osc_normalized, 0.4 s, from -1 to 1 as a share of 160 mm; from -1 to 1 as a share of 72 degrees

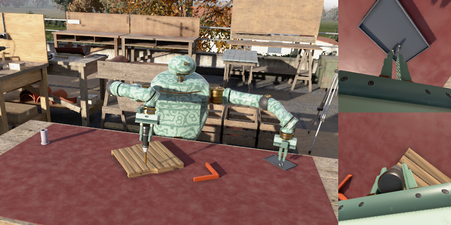R 680 -192 193, 36 -10 -93, -26 -96 0, 32. L 576 535 47, 1 -2 -100, 39 92 -2, 11. Base. Camera 2092 -129 826, -94 3 -33, 2 100 3

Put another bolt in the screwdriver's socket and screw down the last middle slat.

[0.000, 0.000, 0.000, 0.000, 0.000, 0.000, 1.00, -0.006, 0.053, -0.088, 0.009, 0.009, 0.041, 0.81, 0.000, 0.000, 0.000]
